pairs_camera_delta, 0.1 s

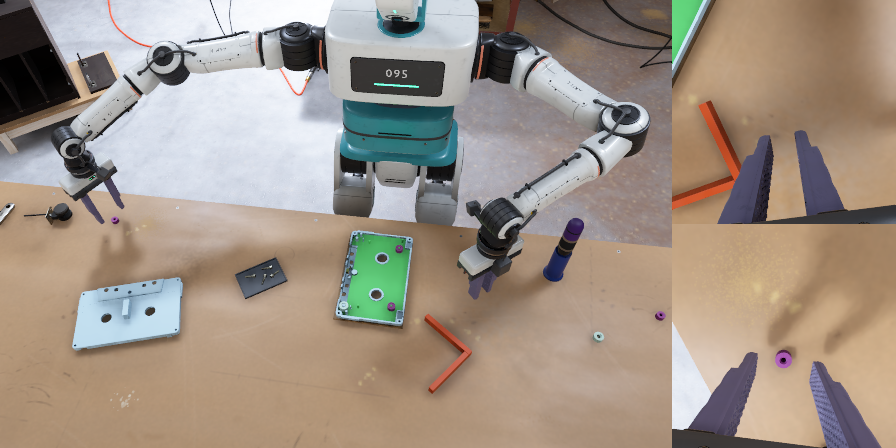R -614 -35 1527, 6 60 79, -65 63 -43, 54. L 321 144 1252, 5 60 80, 87 -43 26, 24. Base. Camera 1210, -5 -60 -80

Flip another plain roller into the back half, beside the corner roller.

R: position x=+0 y=+1 z=+1 rotation rx=-0.1 ry=+0.1 rz=-0.1 | L: position x=+0 y=+0 z=+0 | base forward=+0 left=+0 turn_left=+0.0
